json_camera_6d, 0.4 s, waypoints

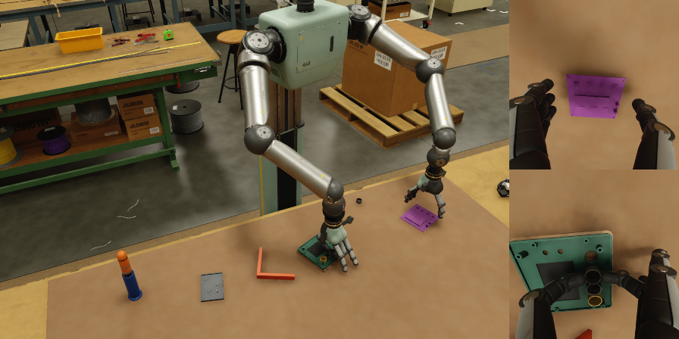R 281 306 1542, 8 82 57, 65 39 -65, 18, tips 0 -20 129, 23 89 140, 0 15 130, -23 78 145. L 669 142 1667, 4 80 60, 61 46 -65, 119, tips 0 69 145, 23 -68 147, 0 -68 147, -23 -68 147. Base. Camera 1190, -5 -81 -59
{"right": {"position": [0.281, 0.306, 1.542], "rotation": [0.756, -0.418, 0.503, 0.649, 0.389, -0.653], "gripper": 0.018, "thumb": [0.000, -0.020, 0.129], "index": [0.023, 0.089, 0.140], "middle": [0.000, 0.015, 0.130], "ring": [-0.023, 0.078, 0.145]}, "left": {"position": [0.669, 0.142, 1.667], "rotation": [0.793, -0.390, 0.468, 0.608, 0.456, -0.650], "gripper": 0.119, "thumb": [0.000, 0.069, 0.145], "index": [0.023, -0.068, 0.147], "middle": [0.000, -0.068, 0.147], "ring": [-0.023, -0.068, 0.147]}, "base": [0.000, 0.000, 0.000]}

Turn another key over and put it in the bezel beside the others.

{"right": {"position": [0.281, 0.309, 1.545], "rotation": [0.757, -0.417, 0.503, 0.649, 0.389, -0.654], "gripper": 0.001, "thumb": [0.000, -0.016, 0.128], "index": [0.023, 0.088, 0.140], "middle": [0.000, 0.009, 0.128], "ring": [-0.023, 0.077, 0.145]}, "left": {"position": [0.669, 0.142, 1.667], "rotation": [0.793, -0.390, 0.468, 0.608, 0.456, -0.650], "gripper": 0.120, "thumb": [0.000, 0.069, 0.145], "index": [0.023, -0.068, 0.147], "middle": [0.000, -0.068, 0.147], "ring": [-0.023, -0.068, 0.147]}, "base": [0.000, 0.000, 0.000]}
